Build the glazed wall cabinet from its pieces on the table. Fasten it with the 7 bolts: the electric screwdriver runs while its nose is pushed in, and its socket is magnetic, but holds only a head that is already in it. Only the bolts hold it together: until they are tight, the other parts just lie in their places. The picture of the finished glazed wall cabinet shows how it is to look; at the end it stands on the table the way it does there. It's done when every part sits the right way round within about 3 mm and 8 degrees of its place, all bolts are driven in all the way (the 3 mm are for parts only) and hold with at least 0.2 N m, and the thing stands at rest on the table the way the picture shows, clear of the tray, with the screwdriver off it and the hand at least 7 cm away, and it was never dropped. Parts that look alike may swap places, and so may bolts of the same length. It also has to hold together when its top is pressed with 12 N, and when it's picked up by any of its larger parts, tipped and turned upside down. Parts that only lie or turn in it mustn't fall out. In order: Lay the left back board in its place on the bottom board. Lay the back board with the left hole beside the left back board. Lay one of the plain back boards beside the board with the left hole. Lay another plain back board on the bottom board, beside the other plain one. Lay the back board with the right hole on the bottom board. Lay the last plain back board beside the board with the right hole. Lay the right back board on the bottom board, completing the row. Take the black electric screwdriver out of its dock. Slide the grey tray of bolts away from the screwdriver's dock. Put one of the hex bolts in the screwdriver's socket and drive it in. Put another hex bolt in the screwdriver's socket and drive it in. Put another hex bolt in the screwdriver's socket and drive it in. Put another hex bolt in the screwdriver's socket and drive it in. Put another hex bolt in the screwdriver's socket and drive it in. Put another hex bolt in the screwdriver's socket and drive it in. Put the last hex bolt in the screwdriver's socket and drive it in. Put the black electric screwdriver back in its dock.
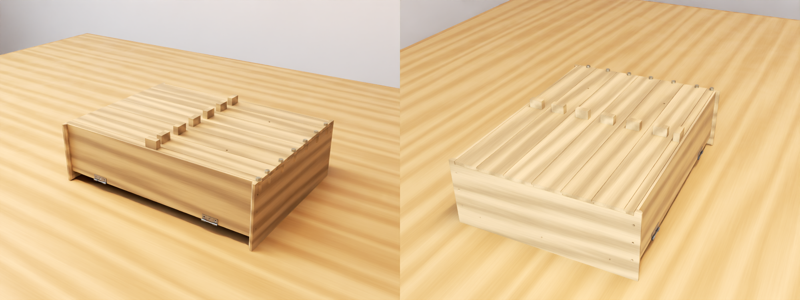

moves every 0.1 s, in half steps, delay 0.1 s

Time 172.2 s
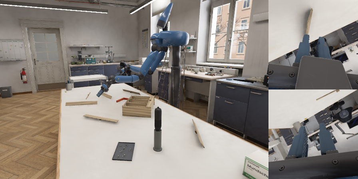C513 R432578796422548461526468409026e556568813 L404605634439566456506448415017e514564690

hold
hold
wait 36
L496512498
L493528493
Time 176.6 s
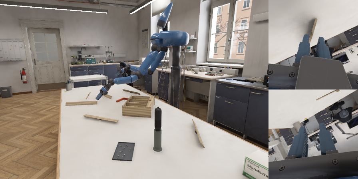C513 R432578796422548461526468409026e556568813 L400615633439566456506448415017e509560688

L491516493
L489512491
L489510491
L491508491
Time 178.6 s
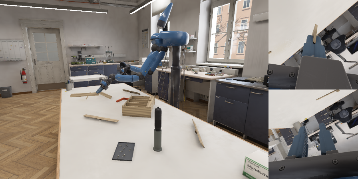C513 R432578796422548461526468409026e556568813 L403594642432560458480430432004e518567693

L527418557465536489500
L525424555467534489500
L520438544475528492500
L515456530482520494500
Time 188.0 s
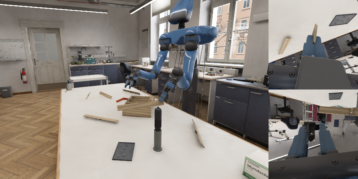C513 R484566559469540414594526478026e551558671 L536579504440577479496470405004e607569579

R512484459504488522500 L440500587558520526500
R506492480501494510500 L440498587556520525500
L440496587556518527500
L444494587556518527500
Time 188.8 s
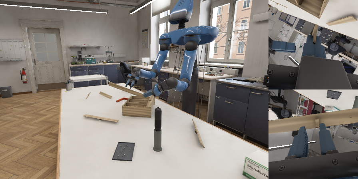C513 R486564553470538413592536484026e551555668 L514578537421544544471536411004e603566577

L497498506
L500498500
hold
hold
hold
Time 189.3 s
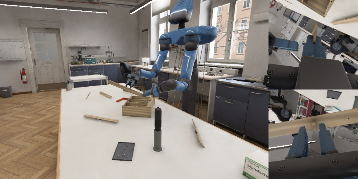C513 R486564553470538413592536484026e551555668 L514578537421542545470537412004e603566577

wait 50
R499502486
R497506472500500502500
R493508467
R493510471
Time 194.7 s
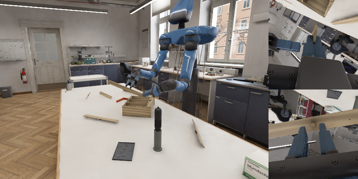C513 R485565549470538412592537484026e549551664 L514578537421542545470537412004e603566577

R494508479
R495508485
R499504492
hold
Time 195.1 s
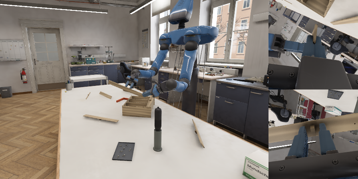C513 R484567544470538412592537484026e548548661 L514578537421542545470537412004e603566577

hold
hold
R500500502500502500474
hold
hold
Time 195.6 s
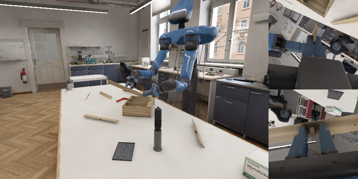C513 R484567544469538413591537484026e548548661 L514578537421542545470537412004e603566577

hold
hold
hold
hold
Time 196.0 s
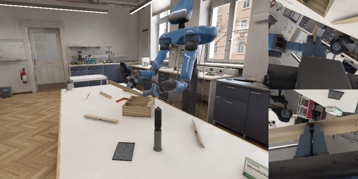C513 R484567544469538413591537483007e548548661 L514578537421542545470537412004e603566577

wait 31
L500498502500500500516
hold
hold
hold
hold
L500500500
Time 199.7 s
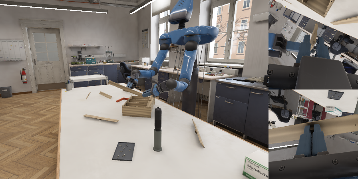C513 R484567544469538413591537484007e548548661 L514578537421542545470537412020e603566577

L502500498
L515492493
R500498500 L530484485
L540486476494500499500
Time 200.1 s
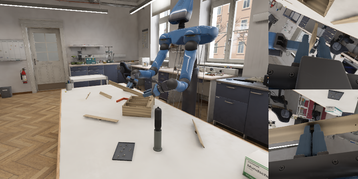C513 R484567544469538413591537484007e548548661 L517576536421542545470537412020e604566577

L543494470486502497500
R504500502500506496500 L537522465469508493500
R507502507503512490500 L529552465451512489500
R517506516506522480500 L529566465443516487500
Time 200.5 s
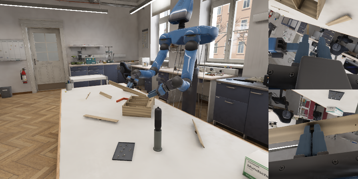C513 R485568545467540415592534480007e549549661 L525581528425555538466518407020e606566575

R522506522509532473500 L531564467441520484500
R529508529511542467500 L537560465444522481500
R533510535514548463500 L544558464446524479500
R537516538514550461500 L548554464446528477500
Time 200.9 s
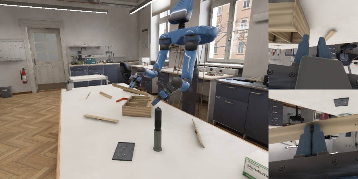C513 R490570551455555430588515455007e556552661 L533595520439577521451484414020e607567577

R539518538514550459500 L554550465448532473503
R541520538514552459500 L556542461452534471500
R541520536514552459500 L556534457455534470500
R545524536514550459500 L560526456459536466496
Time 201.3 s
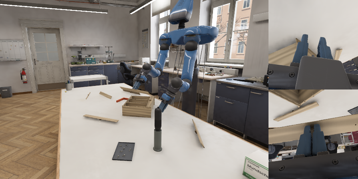C513 R499574560452575455566497425007e560550657 L545604512460592502427469439023e607568579

R547526537514550459500 L564520460461538464500
R547530539514550457500 L566514462463538462500
R547532537514550457500 L567510466468538461505
R549534537514550457500 L567504468472538457500
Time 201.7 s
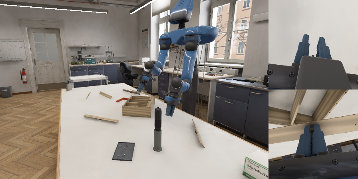C513 R509580568465592479530490405007e560545652 L560608503484598484406480471018e608569580

R551534537514550459500 L569502468474540455500
R549538535512550459500 L569496468478540454500
R545540532512548461500 L569492470480538452500
R532540525509536469500 L567486472485536450500
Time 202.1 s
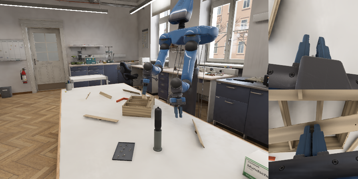C513 R520589575490599497490496401007e558541650 L575608496511594468401512502018e608570582

R519538516506524478500 L561482476489534451500
R509536509503512488500 L548480482492526459500
R504530502500504496500 L533482489495518471500
R500518500 L519488494497510486500
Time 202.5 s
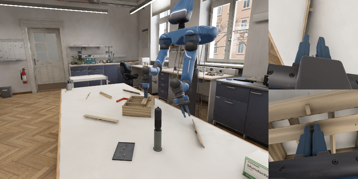C513 R522596577501600501479501402007e556540650 L586604492530586458411541520018e608571583

R500506502
hold
hold
hold
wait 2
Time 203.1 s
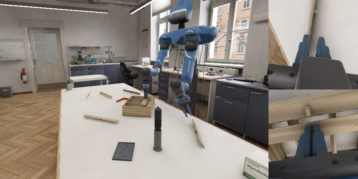C513 R522597577500600501479501402007e556540650 L587603492531585458412543521018e608571584

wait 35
R502506500
R504516502
R504520502
R502516502
R500512500500502498500
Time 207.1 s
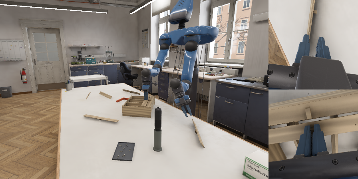C513 R523601578500600501479501402007e556541650 L587603492531585458412543521018e608571584

R500510500
R500506502500500500500 L500500500
R500506502
hold
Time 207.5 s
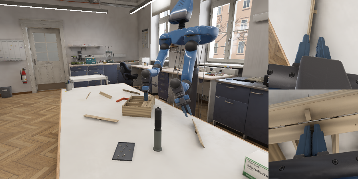C513 R523602578501600500478500402007e556540650 L587603492531585458412543521018e608571584

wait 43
R502504500
R504502500
R506502501
R506502501
R506502501500500500515
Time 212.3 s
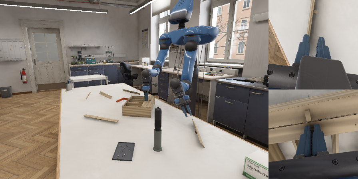C513 R523602577501600500478501402007e557541650 L587603492531585458412543521018e608571584

R504502500500500500513
hold
hold
hold
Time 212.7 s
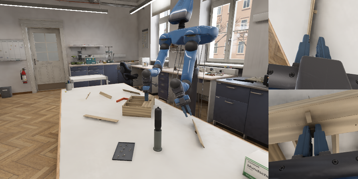C513 R524602577501600500478501402020e557541650 L587603492531585458412543521018e608571584

hold
hold
R500488500
R500472500
R496456500
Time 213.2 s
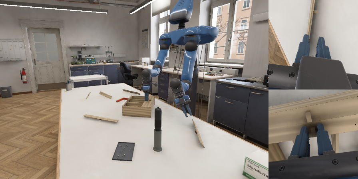C513 R524599577501600500478500402020e557541650 L587603492531585458412543521018e608571584

R492444499498504500504
R481438492490512499500
R463440484482520498506
R460452482480522496500
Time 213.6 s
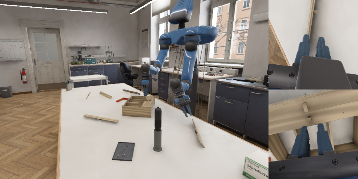C513 R519586575501600493470493405020e554540651 L587603492531585458412543521018e608571584

R471466487484518496500
R485482493490512499500
hold
hold
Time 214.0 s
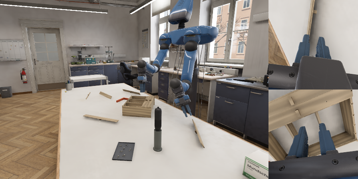C513 R515582573501599485461486409026e552540652 L587603492531585458412543521018e608571584

hold
hold
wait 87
L508508499
L516522496500498500500
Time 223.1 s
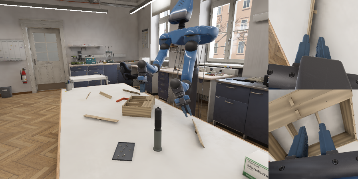C513 R515582573501599485461486409026e552540652 L587603492531585457412543521018e609571584

L525538490
L529546489500498500500
L525542490500498500500
L519528492
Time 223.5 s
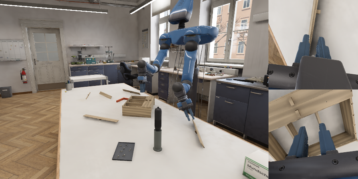C513 R515582573501599485461486409026e552540652 L592612489532585458412543520018e611572584

L513520491
R500498502 L511518491
L509516491
L507516491
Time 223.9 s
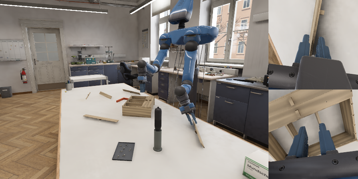C513 R515582574501599485461486409026e552540652 L595617487532585458412543519018e612571583

R500500500 L503510494
L500504498
hold
hold
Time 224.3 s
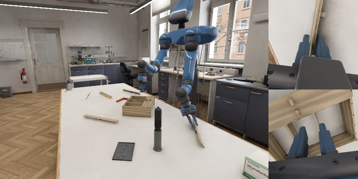C513 R515582574501599485461486409026e552540652 L596619486532585458412543519018e612571583

L500498500500500500482
hold
hold
hold
hold
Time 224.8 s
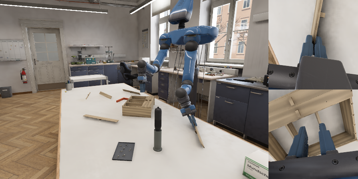C513 R515582574501599485461486409026e552540652 L596618486532585458412543519004e612571582

L500502502
L500496502
L498476504
L498454504
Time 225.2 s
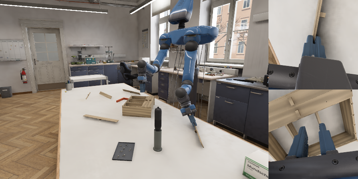C513 R515582573501599485461486409026e552540652 L595617486532585458412543519003e612571583

L498446502
L500454500
L500476500
hold
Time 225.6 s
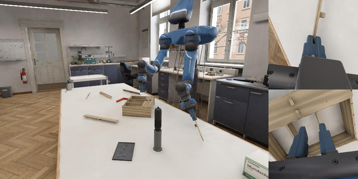C513 R515582574501599485461486409026e552540652 L595608487532585458412543520003e611571582

L500498498
hold
hold
hold
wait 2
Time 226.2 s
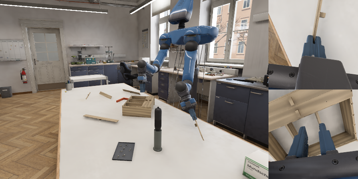C513 R515582574501599485461486409026e552540652 L595608487532585458412543519003e611571582

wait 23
R500492496496504496500 L495498508502500504500
R502478484487510487500 L484492525503504510500
R505458470478518474500 L468484543506510519500
R508438457471526463500 L450476562509514529500
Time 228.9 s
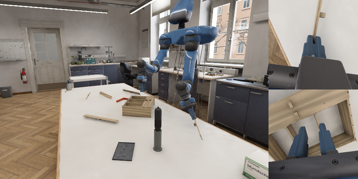C513 R515579571507597478455484412026e549538652 L593607490526587459410537522003e612572585

R509434453469528463500 L437472574513516535500
R507448465475524469500 L432474580515516536500
R506468476482514480500 L430474578515516536500
R503486490491506491500 L431472574515518538500
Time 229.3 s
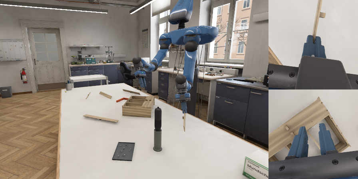C513 R517567562524587457436481426026e545536653 L579601506499594466407512535003e615575592

L433470574515518538500
L434472578515518538500
R500500500 L432470580514518540500
L430468580514518540500
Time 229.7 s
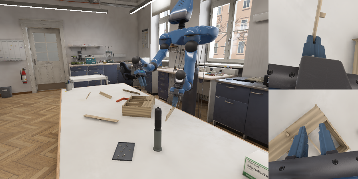C513 R517566562525585455434481427026e545536653 L564595523469592478414482547003e618577598

L428466580515516538500
L428464582513516537500
L430464584515518538500
L430464584515518538500
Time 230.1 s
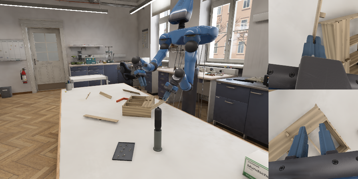C513 R517566561525585455434481427026e545536653 L549587540443581492429455554003e620579605

L430464582514518540500
L432464584513518537500
L442466577511514533500
L460474559510510525500
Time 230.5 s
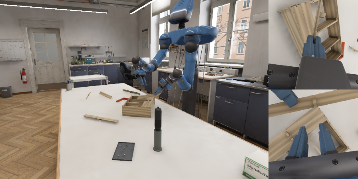C513 R517566561525585455434481427026e545536653 L534579558423563508451433556003e623580611

L476482536506508517500
L489492515503504508500
hold
L500500500
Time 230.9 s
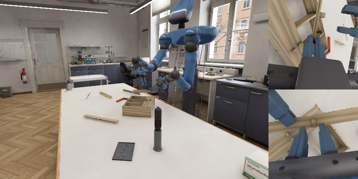C513 R517566562525585455434481427026e545536653 L530576565417555514461427555003e624580612

hold
hold
hold
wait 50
R502504498
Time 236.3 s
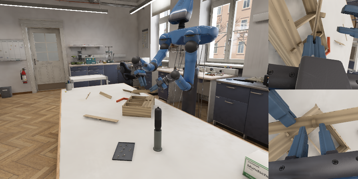C513 R517566561525585455434481427026e545536653 L530577565417555513461427555003e624580612

R503520492
R505534486
R505534484
R505528484
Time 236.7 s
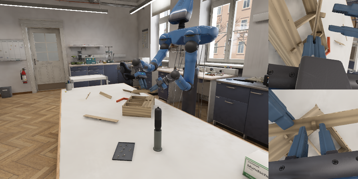C513 R518572559525586455434481427026e546535652 L530577565417555513461427555003e624580612

R505522488
R503516492
R502508496
hold
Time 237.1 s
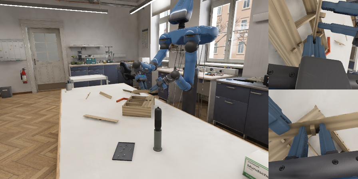C513 R518575557525585455434481427026e546534651 L530577565418555513460427555003e624580612

hold
R500502500500500500474
hold
hold
hold
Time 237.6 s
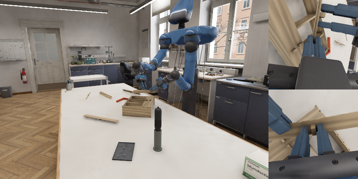C513 R518575557525585455434481427007e546534651 L530577565418555514460427555003e624580612

hold
R502500500
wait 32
L500498500500500502516
hold
hold
